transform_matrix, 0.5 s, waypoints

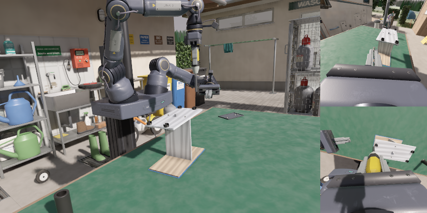R 477 -68 409, -1 0 -100, 35 -94 0, 33. L 463 78 226, 34 -92 -19, -94 -35 0, 2. Base. Camera 929 -908 436, -61 76 -23, 79 61 -7
right matrix: 0.935 0.354 -0.008 0.477 0.354 -0.935 0.000 -0.068 -0.008 -0.003 -1.000 0.409; gripper: 0.033
left matrix: 0.064 -0.938 0.339 0.463 -0.181 -0.345 -0.921 0.078 0.981 -0.002 -0.192 0.226; gripper: 0.002
base: 0.000 0.000 0.000

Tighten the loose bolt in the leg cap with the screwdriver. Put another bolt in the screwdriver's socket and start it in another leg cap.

right matrix: 0.777 0.630 -0.006 0.471 0.630 -0.777 0.003 0.046 -0.002 -0.006 -1.000 0.403; gripper: 0.000
left matrix: 0.064 -0.939 0.339 0.463 -0.181 -0.345 -0.921 0.079 0.981 -0.002 -0.192 0.226; gripper: 0.000
